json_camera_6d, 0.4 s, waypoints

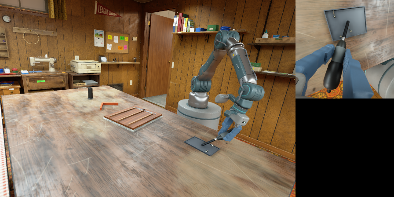R 379 179 849, -31 84 45, -17 -51 84, 30. Base. Camera 1213, 7 -96 -28
{"arm": {"position": [0.379, 0.179, 0.849], "rotation": [-0.934, -0.184, -0.306, -0.174, -0.515, 0.839], "gripper": 0.030}, "base": [0.000, 0.000, 0.000]}

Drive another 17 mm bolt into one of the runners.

{"arm": {"position": [0.377, 0.163, 0.851], "rotation": [-0.921, -0.142, -0.363, -0.253, -0.490, 0.834], "gripper": 0.021}, "base": [0.000, 0.000, 0.000]}
